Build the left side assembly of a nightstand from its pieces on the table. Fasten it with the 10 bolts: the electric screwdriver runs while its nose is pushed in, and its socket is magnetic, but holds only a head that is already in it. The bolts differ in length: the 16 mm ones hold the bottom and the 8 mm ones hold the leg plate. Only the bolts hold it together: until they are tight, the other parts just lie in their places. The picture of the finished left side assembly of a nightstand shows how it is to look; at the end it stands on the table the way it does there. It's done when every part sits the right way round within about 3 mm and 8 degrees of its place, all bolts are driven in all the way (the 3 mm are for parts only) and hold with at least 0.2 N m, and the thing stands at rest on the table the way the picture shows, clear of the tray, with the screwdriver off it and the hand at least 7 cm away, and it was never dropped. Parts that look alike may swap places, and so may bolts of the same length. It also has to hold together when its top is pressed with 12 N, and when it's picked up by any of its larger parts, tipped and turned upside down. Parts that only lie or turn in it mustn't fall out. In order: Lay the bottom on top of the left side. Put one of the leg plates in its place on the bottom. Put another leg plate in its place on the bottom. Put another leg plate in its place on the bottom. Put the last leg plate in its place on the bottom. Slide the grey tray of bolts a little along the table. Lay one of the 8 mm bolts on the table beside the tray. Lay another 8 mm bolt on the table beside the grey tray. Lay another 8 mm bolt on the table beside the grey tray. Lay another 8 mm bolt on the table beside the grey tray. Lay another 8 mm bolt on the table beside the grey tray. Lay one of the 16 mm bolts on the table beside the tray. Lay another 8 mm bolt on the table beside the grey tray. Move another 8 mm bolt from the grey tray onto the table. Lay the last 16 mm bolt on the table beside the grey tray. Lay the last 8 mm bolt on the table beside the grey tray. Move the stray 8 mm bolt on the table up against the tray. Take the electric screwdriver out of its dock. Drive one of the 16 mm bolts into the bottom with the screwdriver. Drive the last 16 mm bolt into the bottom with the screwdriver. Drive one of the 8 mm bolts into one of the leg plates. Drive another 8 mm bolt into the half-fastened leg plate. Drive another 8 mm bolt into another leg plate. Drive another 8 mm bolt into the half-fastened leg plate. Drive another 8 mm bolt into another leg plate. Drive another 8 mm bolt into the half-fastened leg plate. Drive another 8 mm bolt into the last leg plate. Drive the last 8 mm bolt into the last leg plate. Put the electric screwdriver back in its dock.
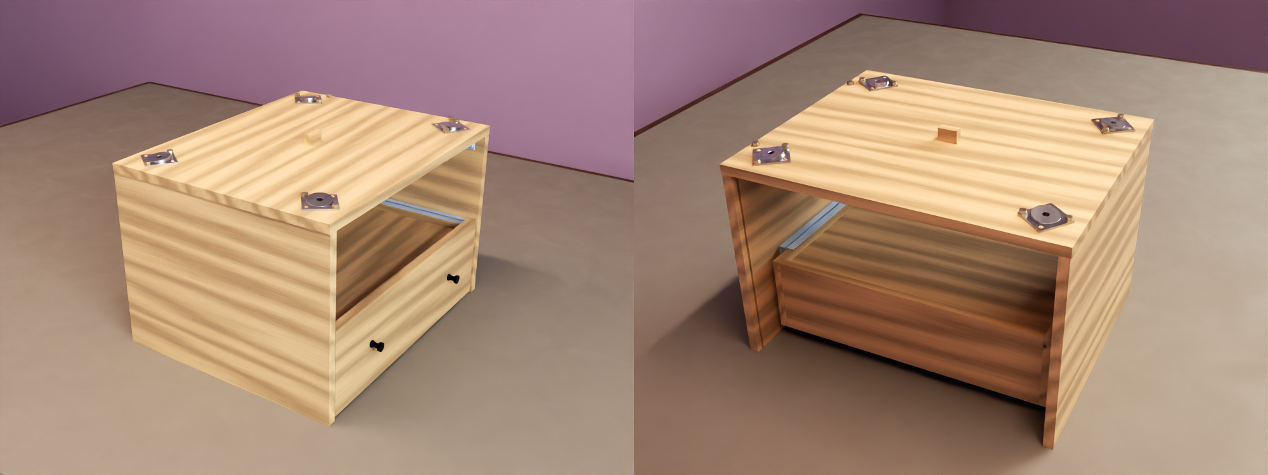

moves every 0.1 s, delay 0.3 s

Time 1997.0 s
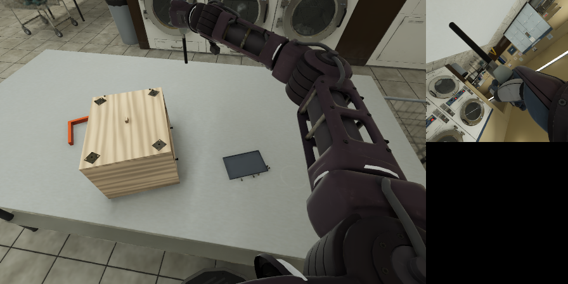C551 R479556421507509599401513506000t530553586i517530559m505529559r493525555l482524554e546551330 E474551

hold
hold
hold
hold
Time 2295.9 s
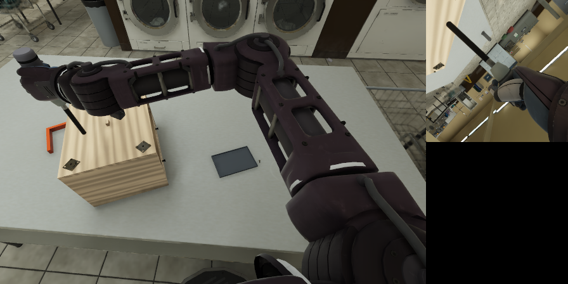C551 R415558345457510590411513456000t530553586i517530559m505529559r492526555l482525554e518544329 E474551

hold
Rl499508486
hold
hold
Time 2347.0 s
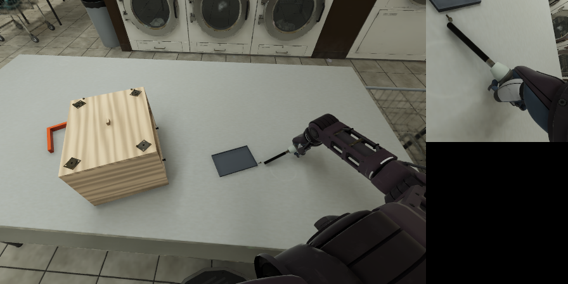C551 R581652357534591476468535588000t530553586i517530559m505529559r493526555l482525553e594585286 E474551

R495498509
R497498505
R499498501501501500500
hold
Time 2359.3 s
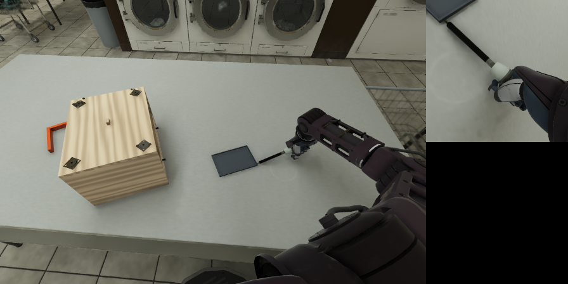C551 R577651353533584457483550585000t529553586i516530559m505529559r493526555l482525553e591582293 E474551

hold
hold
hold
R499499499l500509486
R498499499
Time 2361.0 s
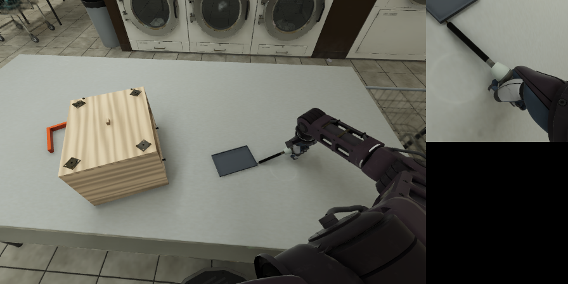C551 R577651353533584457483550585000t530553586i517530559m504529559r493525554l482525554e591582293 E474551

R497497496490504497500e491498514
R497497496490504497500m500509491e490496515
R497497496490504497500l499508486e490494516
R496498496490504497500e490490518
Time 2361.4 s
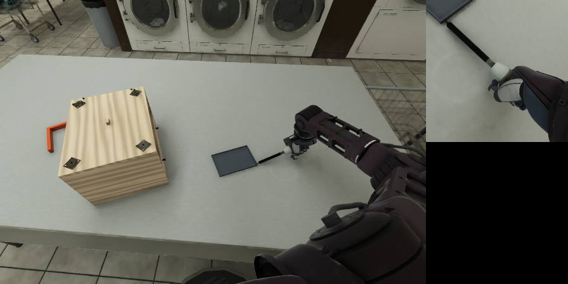C551 R577651352533580450487557581000t530553586i517530559m504529559r493525554l482525554e589582296 E474551

R496498496490504497500e490486520
R498497496491503497500e490485519
R498497497494502498500
hold
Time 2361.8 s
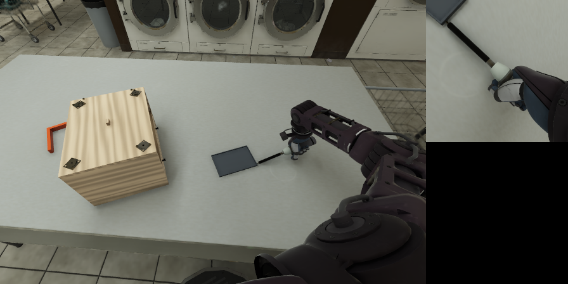C551 R576650351532570436494568573000t530553586i517530559m504529559r493525554l481525554e585579302 E474551

R497498499500499499500r498511493l501509486
R497498499
R497497499e500496503
hold
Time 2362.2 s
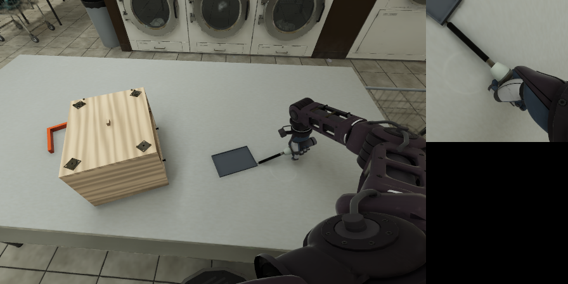C551 R577649350531565430498574568000t530553586i517530559m504529559r493525554l481525554e583576307 E474551

R499499500i500509486m500509491
R501499500e500497502
R503498500
R505497501
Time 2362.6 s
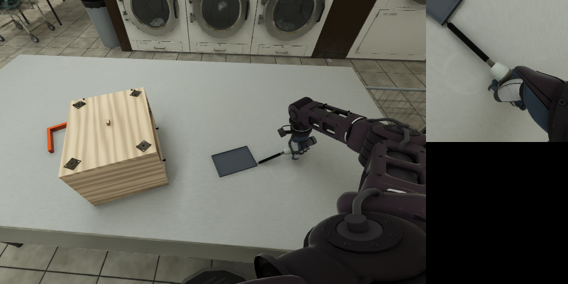C551 R576649350531565431498573568000t530553586i517530559m504529559r492525555l482525554e583574307 E474551

Ri501509486
hold
R500499499
Rr499511493
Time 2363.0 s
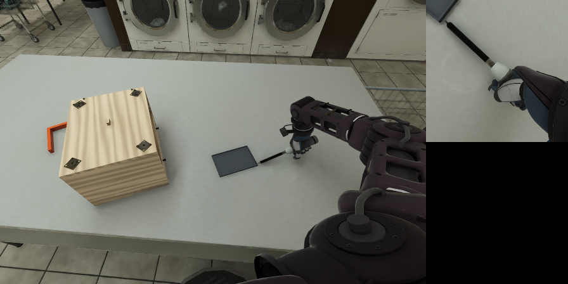C551 R578648350532565431498574568000t529553586i516530559m505529559r492525555l482525554e583573308 E474551

hold
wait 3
Rl500508485
hold
hold
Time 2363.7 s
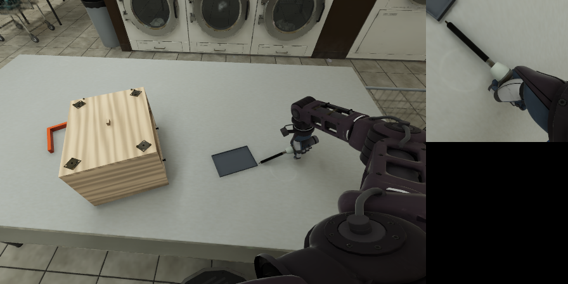C551 R579648350532565431498573568000t529553586i516530559m505529559r493525555l482525554e583573307 E474551

hold
hold
Rr499510491
hold
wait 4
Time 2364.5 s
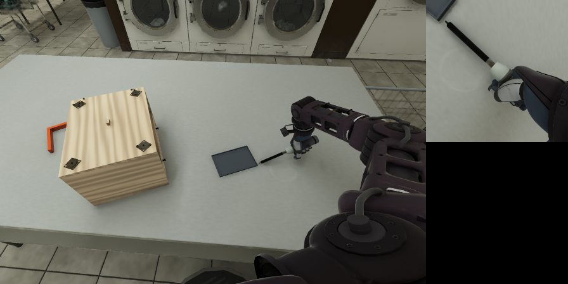C551 R579648350532565431498573568000t529553586i516530559m505529559r493526555l482525553e583573307 E474551

Ri502509486
hold
hold
Rm500509491
Rl500509486
Ri501509486
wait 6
Rm500510492
Ri500509486
hold
hold
hold
hold
Ri501509486
hold
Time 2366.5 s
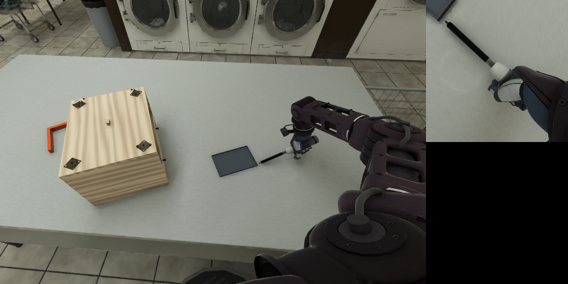C551 R579648350532565431498573568000t529553586i516530559m505529559r492525555l482525553e583573307 E474551

hold
hold
Rr498510491
hold
hold
Rr499510491
hold
Rm499509491
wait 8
Rr499510491
Rm500509491
hold
Rl501509486
hold
hold
hold
Rm500510492
hold
hold
hold
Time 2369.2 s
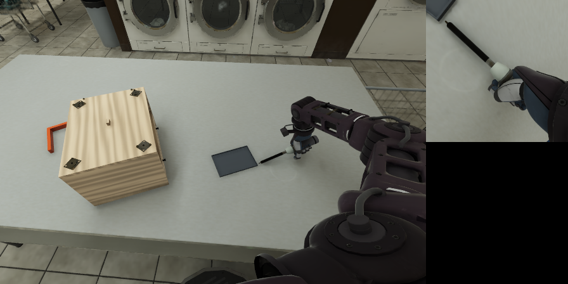C551 R579648350532565431498573568000t529553586i516530559m505529558r492525555l482525553e583573307 E474551

Ri502509486l500509487
hold
hold
hold
Ri501509486m500509491r499511493
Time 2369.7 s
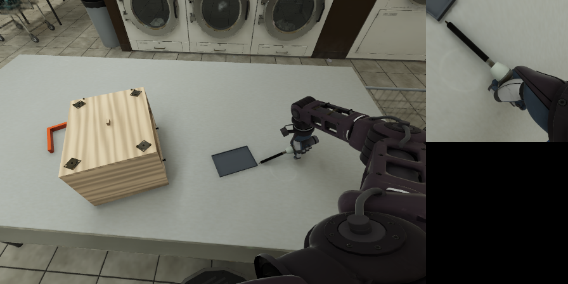C551 R579648350532565431498573568000t530553586i517530559m505529559r493525554l482525554e583573307 E474551

hold
hold
hold
Rl499508486
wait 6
Ri500509486
Rr498511493
Rl501509486
Ri501509486
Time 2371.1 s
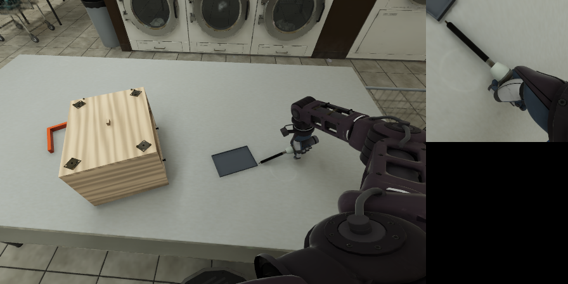C551 R579648350532565431498573568000t530553586i517530559m505529559r493525554l481525554e583573307 E474551

hold
R502494501e501494502
R506488502l500508485
R509481503e505485501
R509477502
R501475502502495502500e509482498
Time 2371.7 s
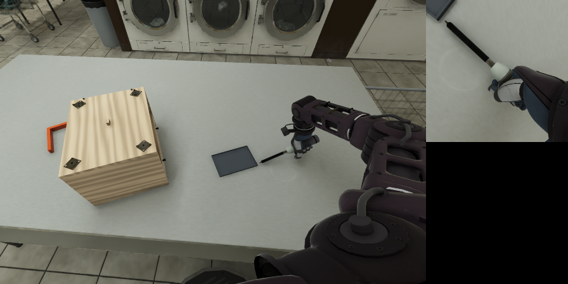C551 R579647351532565431498573568000t529553586i516530559m505529559r492525555l482525554e584572308 E474551

R488477501505488503500r499511493
R474482500507481504500
R464487499509475505500
R459490499510473506500
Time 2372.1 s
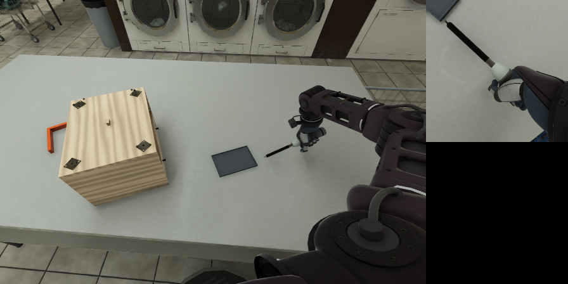C551 R581638352534567434493572569000t529553586i516530559m505529559r492525555l482525554e586566307 E474551

R457490499511473506500m499509491
R457490498511473506500
R457490497510472506500
R458490497510472507500r499510491
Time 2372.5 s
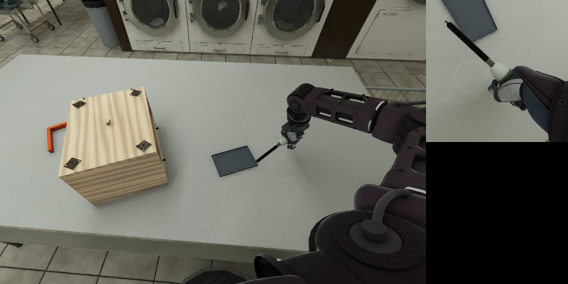C551 R567633353549577459463561570000t529553586i516530559m505529559r492526555l482525553e590561305 E474551

R458488497510473507500
R457485495509476506500
R455481492508480506500
R454480491507482506500m500509491
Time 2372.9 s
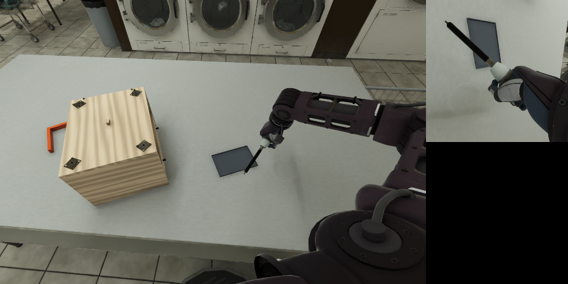C551 R550630353552585492432547556000t529553586i516530559m504529559r492526555l482525553e591561304 E474551

R454480491507482506500e491501509
R455481490507482505500
R455480489506482505500
R455480489506482506500
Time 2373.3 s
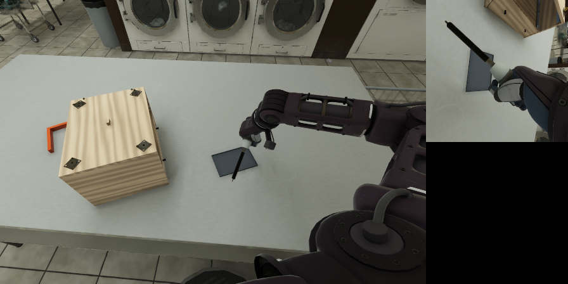C551 R531622351544588517415535538000t529553586i516530559m504529558r493526555l482525553e590561305 E474551

R456481490507482506500
R456481489507482506500
R455479489507482506500
R456477489509483507500e483501513
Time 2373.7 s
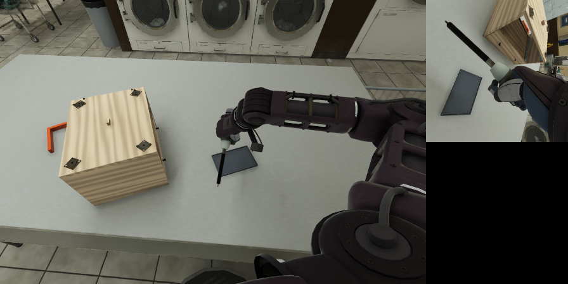C551 R512615348530588536405526517000t529553586i516530559m504528558r493526555l482525553e585563310 E474551

R458477489510484508500m500510492r499510491
R459477488510484509500
R459478488510484510500
R459477488510484510500i502509486
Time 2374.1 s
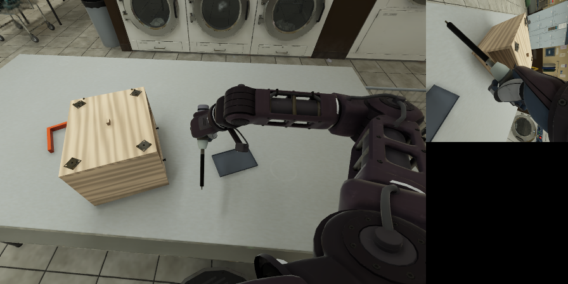C551 R493606344511585552401516495000t529553586i516530559m504528558r493526555l482525553e577565316 E474551

R458477487510484509500
R458477487511484509500
R458478488511484509500
R459478489510484509500
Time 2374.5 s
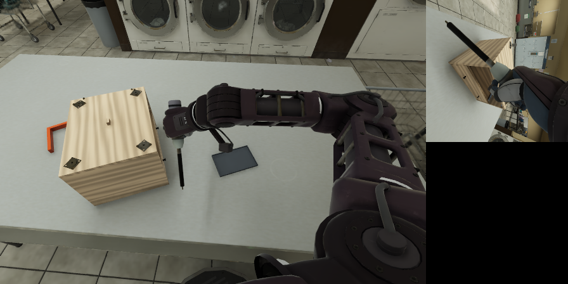C551 R475596340487576564404506473000t530553586i517530559m505529559r493526555l482525553e569566320 E474551

R458478489510485509500
R458479488511488508500i501509486
R457480487513492506500l501509486
R456480487514494505500
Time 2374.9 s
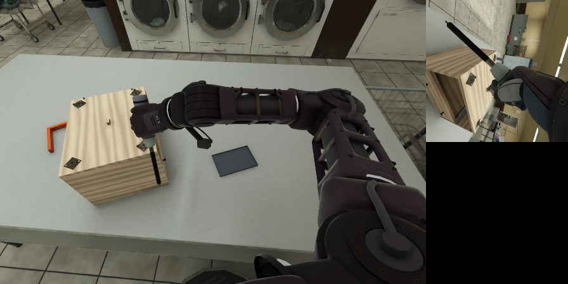C551 R457587336463562569412500452000t530553586i517530559m505529559r493526555l482525553e559568325 E474551

R454480488514495505500
R455480489513495505500e457496504
R456480488513495505500l500509486
R458481488514495504500i500509486
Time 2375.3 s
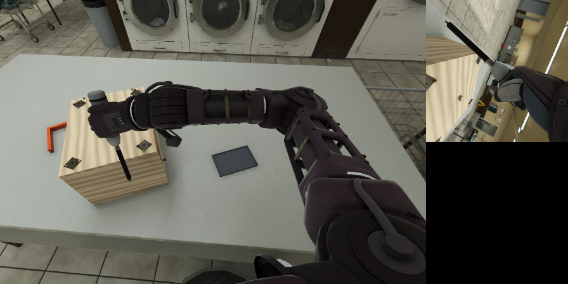C551 R438578331449545574419503442000t530553586i517530559m505529559r493526555l482525553e543570328 E474551

R457481487514495504500
R459483488513495505500r498510490
R462486490513495505500m500509491
R474497493509497503500
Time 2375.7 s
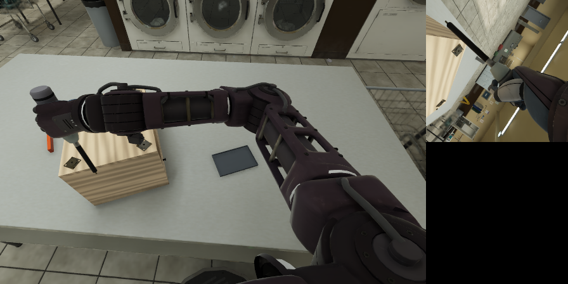C551 R419569327441526577423510437000t530553586i516530559m505529559r493526555l482525553e526568329 E474551

R487507497
R497509499
Ri501509487r499510491
hold
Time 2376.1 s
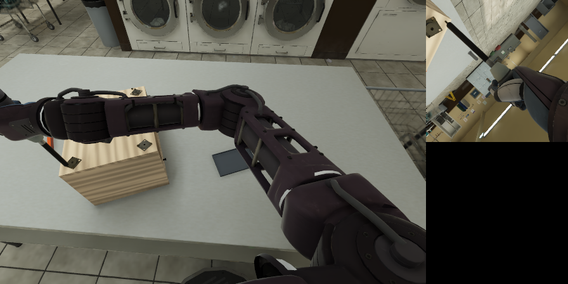C551 R406565324436511576425515435000t530553586i516530559m505529558r492525555l482525553e513567326 E474551

hold
hold
hold
R500499498499500499500
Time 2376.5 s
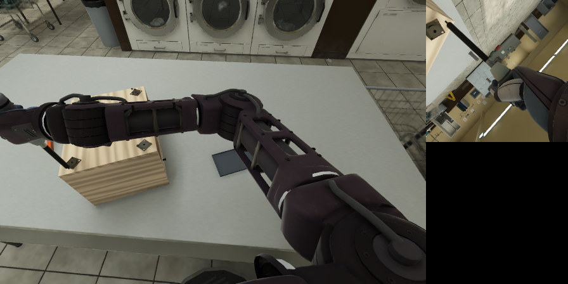C551 R405567324436511576425515435000t530553586i516530559m505529558r492525555l482525553e512569326 E474551

hold
hold
Rl499509486
hold
Rm499510492
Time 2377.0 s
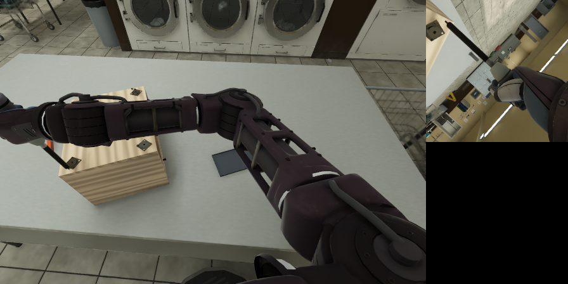C551 R405567324436512576426515435000t530553586i516530559m505529558r492525555l482525553e512569326 E474551

Rr499510491
hold
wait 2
Rl500509486
hold
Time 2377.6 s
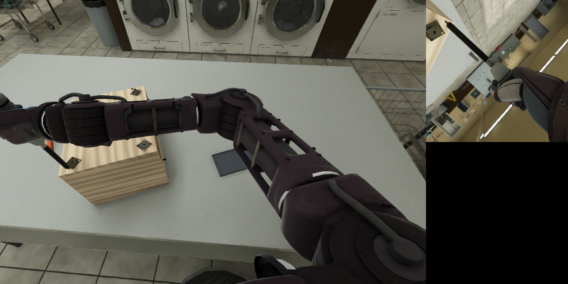C551 R405567324436511576425515435000t530553586i516530559m504529559r492525555l482524553e512569326 E474551

R498500503
R496501509m500510492
R494501512
R494501513
R493501513l501509486
R493500513500499501500
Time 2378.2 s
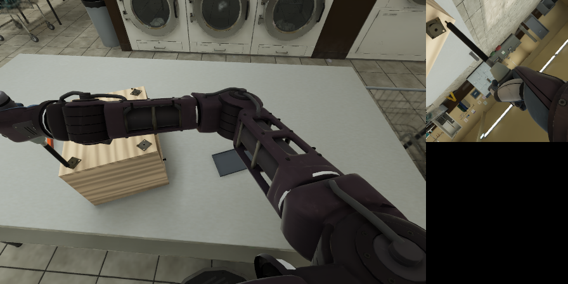C551 R404567326436511576425515435000t530553586i516530559m504529559r492525555l482524553e512569326 E474551

R495501510
R497503507
R499503503m500509491
R499501500
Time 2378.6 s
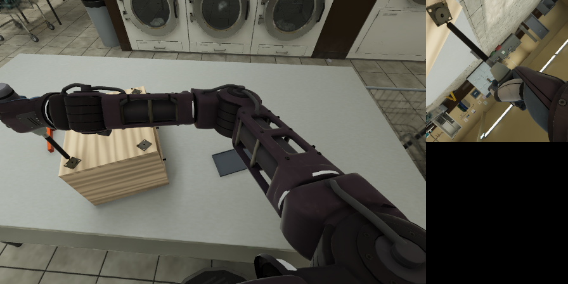C551 R401568332436511576426515435000t530553586i516530559m504529559r492525555l482525553e511567326 E474551

hold
hold
hold
hold
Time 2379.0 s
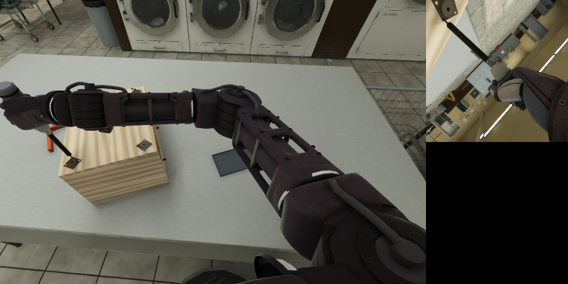C551 R401569335435511575426514434000t530553586i516530559m505529559r492525555l482525553e511567326 E474551

Rl500509487
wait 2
Ri502509487
hold
R500500498
R501501498i501509487
hold
R500501499
R500501499
R500501499
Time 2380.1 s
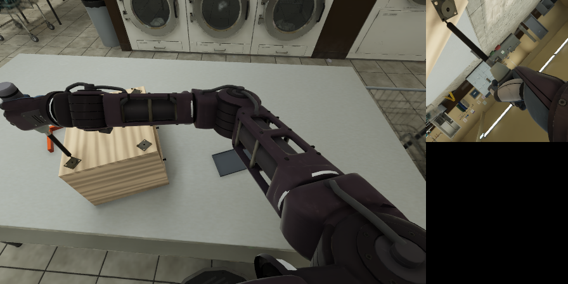C551 R401569335435511575426514434000t530553586i517530559m505529559r492526555l482525554e511568326 E474551

R500501498l499509486
R500501498m500510492
R499502499
R499502499
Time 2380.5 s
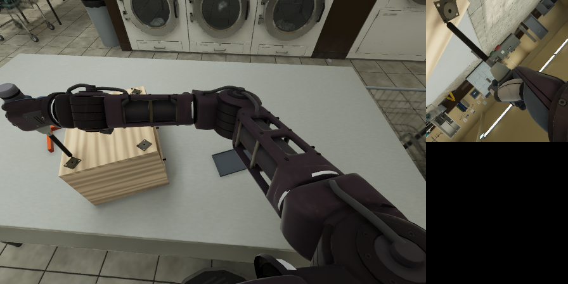C551 R401570335435511575426514434000t530553586i517530559m505529559r492526555l482525554e511568326 E474551

R500502498
R500502498
hold
R500499498l500509486
